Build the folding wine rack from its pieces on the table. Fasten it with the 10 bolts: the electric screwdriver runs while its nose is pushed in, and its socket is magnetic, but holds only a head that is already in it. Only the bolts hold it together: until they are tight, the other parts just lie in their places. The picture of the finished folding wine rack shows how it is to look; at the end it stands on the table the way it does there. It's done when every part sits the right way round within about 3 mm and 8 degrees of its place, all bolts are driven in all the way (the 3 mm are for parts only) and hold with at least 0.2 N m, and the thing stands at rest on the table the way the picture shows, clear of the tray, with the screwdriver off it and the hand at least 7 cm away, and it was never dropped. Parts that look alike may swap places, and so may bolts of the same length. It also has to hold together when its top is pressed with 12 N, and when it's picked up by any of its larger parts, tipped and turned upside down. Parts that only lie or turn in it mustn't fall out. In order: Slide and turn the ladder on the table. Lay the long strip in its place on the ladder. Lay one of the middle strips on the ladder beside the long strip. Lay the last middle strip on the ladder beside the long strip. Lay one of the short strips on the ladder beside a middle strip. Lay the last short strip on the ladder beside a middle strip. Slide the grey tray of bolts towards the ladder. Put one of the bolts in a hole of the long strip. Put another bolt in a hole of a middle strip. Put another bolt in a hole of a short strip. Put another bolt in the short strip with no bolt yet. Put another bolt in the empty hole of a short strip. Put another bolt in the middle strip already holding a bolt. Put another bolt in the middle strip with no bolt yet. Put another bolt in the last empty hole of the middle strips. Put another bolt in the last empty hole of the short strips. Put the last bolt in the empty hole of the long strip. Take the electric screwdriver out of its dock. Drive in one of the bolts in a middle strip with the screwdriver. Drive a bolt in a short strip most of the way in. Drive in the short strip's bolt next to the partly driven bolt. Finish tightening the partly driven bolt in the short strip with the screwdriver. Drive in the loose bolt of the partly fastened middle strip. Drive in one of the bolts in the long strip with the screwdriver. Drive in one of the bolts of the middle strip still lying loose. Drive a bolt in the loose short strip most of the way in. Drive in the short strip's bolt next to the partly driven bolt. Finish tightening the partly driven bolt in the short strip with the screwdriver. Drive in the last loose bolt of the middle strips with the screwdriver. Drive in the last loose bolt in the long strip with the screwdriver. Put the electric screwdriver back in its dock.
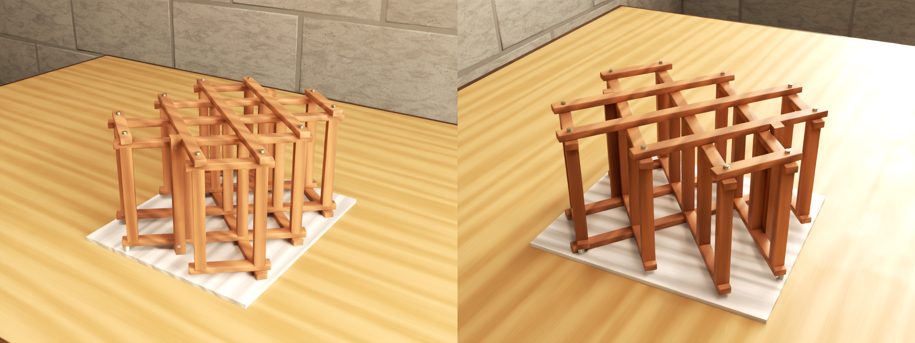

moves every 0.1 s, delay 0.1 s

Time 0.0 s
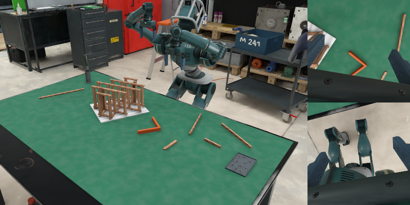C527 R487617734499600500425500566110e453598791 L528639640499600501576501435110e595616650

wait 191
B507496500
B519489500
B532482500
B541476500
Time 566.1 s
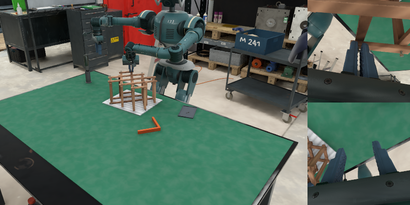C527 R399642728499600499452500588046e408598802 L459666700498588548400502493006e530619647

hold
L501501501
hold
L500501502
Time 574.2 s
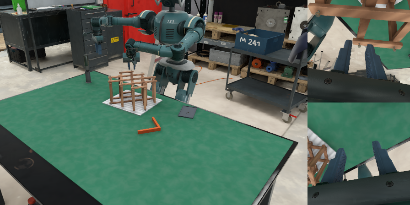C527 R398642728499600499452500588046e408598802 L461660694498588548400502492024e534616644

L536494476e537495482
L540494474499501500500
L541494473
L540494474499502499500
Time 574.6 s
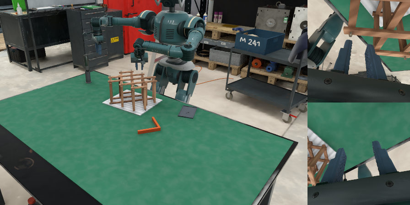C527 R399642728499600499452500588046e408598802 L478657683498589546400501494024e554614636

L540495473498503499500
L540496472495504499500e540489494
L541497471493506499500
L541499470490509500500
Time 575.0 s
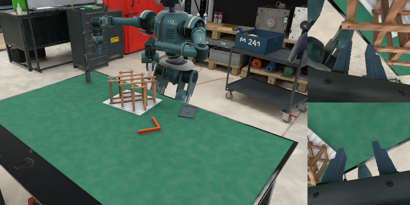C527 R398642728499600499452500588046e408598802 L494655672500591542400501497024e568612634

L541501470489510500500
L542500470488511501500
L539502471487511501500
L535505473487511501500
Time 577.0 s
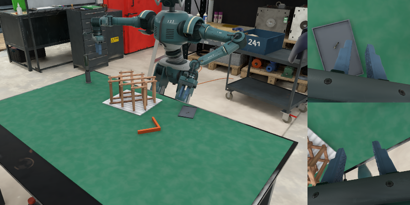C527 R398642728499600499452500588046e408598802 L542688632463585463431501573024e627600657

L510517491493510510500
L508513494495508508500
L505510496496507506500
L504509495496506506500
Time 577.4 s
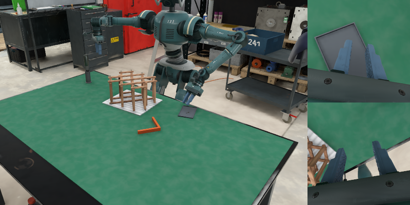C527 R399642728499600499452500588046e408598802 L547695628446575461442501582024e628600659

L505510494496505506500
L506510495496506506500
L506509496496506506500
L505509496497506506500
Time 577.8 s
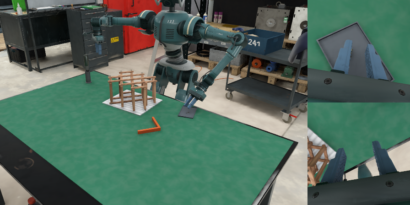C527 R399642728499600499452500588046e408598802 L549699626436567462450501587024e627602658

L504509497498505506500
L503508498498505505500
L502504499499504503500
hold
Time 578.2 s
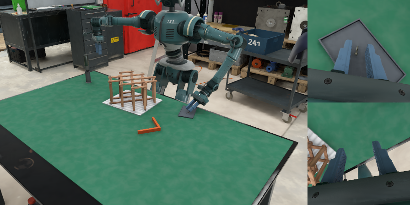C527 R399642728499600499452500588046e408598802 L551703625428560465457501590024e625605656

L500500500
hold
hold
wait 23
L500500500500500500497
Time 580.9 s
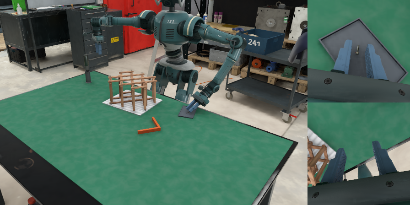C527 R399642728499600499452500588046e408598802 L551704625427559466458501591024e625605656

L500501500
L500502500500499500495
L500504500
L500504500500499500497
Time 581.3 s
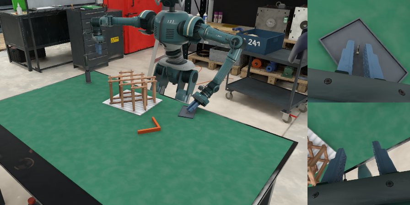C527 R399642728499600499452500588046e408598802 L551704625427559465458501591016e625606656

L500504500
L500504500
L500503500
L500502500
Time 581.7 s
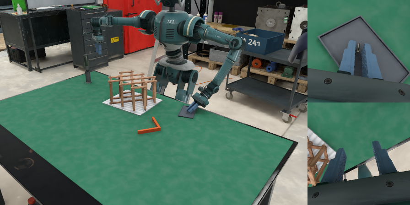C527 R399642728499600499452500588046e408598802 L551706625427559465457501590013e624607655

L500502500
L500503499
L500503499
L500500501
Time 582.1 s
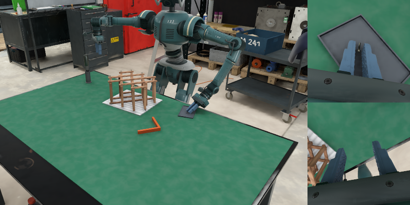C527 R399642728499600499452500588046e408598802 L551707624427559465457501590013e624607655

hold
hold
hold
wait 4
L500501499500500500487
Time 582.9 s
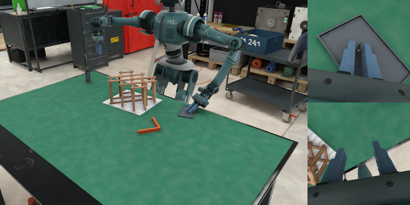C527 R399642728499600499452500588046e408598802 L551707625427559465457501590013e624607655

hold
hold
hold
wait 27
L501498500500499500500
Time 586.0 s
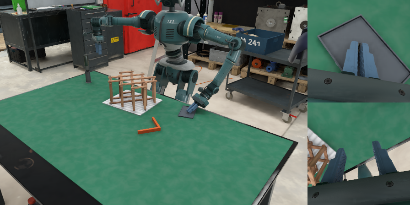C527 R399642728499600499452500588046e408598802 L551707624427559465457501590006e624607655

L500494501
L499488500500498498500
L499482500502496495500
L498482502503494494500
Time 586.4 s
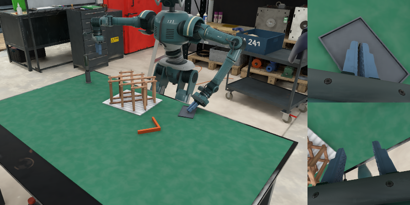C527 R399642728499600499452500588046e408598802 L551703624430561463454501589006e626603657

L497486503503494494500
L497490503504495494500
L496491503504495494500
L497490503504494494500
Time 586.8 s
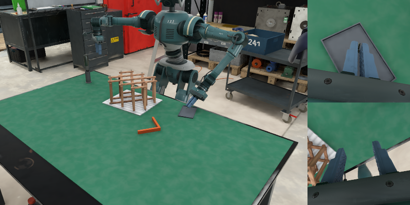C527 R399642728499600499452500588046e408598802 L550697626439569461447501585006e629599659

L497490504504493493500
L497490504504493493500
L498490505505493492500
L497487505507491491500
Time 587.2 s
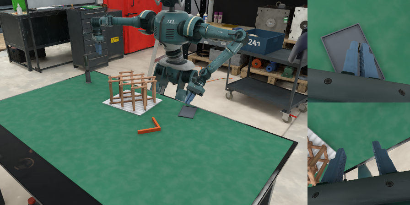C527 R399642728499600499452500588046e408598802 L549693627449576460440501580006e629598660

L496484507509490490500
L495482508511489489500
L494482509511488489500
L494482509511488490500
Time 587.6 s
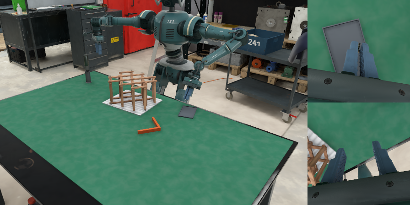C527 R399642728499600499452500588046e408598802 L547685630470589466427501568006e628598658

L495482509511488491500
L495481509512489491500
L494481509512489492500
L494480509513488492500
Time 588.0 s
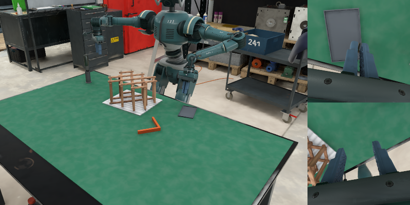C527 R399642728499600499452500588046e408598802 L544676634487597478417501555006e623602653

L494480509513488492500
L493480509513488493500
L493480510513488494500
L493479510513489495500
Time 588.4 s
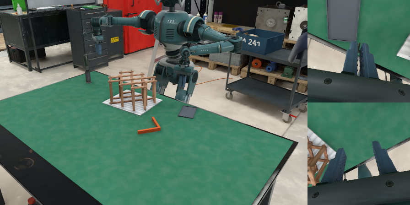C527 R399642728499600499452500588046e408598802 L541667639500600497408501539006e615606648

L492479510514489495500
L490480511514488496500
L487482513514488496500
L481487518514489497500
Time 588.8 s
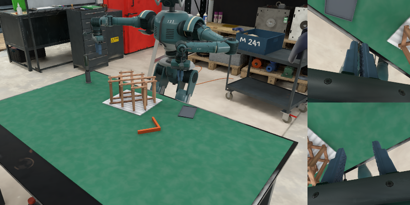C527 R399642728499600499452500588046e408598802 L538659643505599516403501524006e610607645

L473491522514489498500
L467496527514489498500
L463500530513489499500e470511490
L461503532510492500500
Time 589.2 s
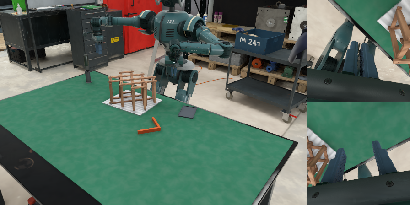C527 R399642728499600499452500588046e408598802 L527655652504593538400501508006e599612640

L460504531506495500500
L460506531503497500500
L462507529
L469508524
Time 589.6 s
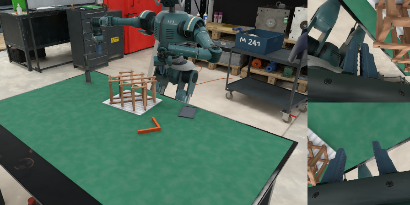C527 R399642728499600499452500588046e408598802 L509657666501588548400502499006e583618636

L476507518500500501500
L486506511
L494506504
L499504501
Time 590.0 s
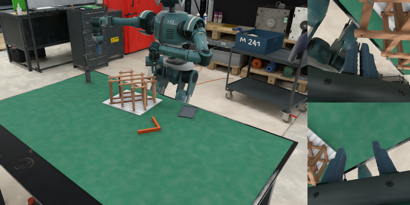C527 R398642728499600499452500588046e408598802 L498660675501588548400501499006e571622636

L500502500
L500501499
hold
hold
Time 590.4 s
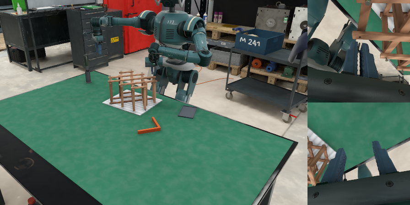C527 R399642728499600499452500588046e408598802 L498661675500588548400501499006e571622637

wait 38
L500501500
L500501500500500499500
L500502500500500497500
L500503499500500496500
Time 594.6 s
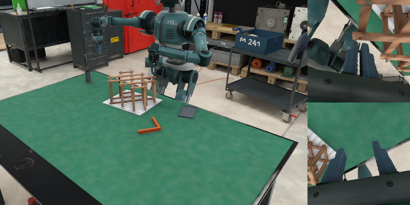C527 R399642728499600499452500588046e408598802 L498662674502588548400503499006e571622637

L500504499500500496500
L500504500500500496500
L500504500500500497500
L500503500
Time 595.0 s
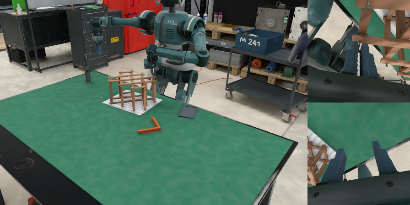C527 R399642728499600499452500588046e408598802 L498663674507588548400508499006e568623637

L500502500
L500502500
hold
L500502500
